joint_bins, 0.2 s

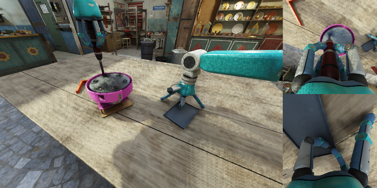R joints 57 19 -60 56 59 -80 56, 531 -138 5, 0 -1 -100, 98 -22 1, 12, tips 0 -13 111, 92 0 112, 0 13 111, -96 0 109. L joints 76 46 -58 77 -96 98 7, 548 237 262, 1 0 -100, 79 -61 1, 23, tips 0 18 122, 19 0 122, 0 -18 122, -16 0 122. Torso joints 477. Base. Head 7 37. Camera 162 11 325, 80 10 -60, 13 -99 0

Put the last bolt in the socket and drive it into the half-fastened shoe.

128 127 128 126 128 129 127 24 128 128 128 128 128 128 128 128 128 128 128 128 128 128 128 128 128 128 128 16 128 128 128 128 128 128 128 128 128 128 128 128 128 128 128 128 128 128
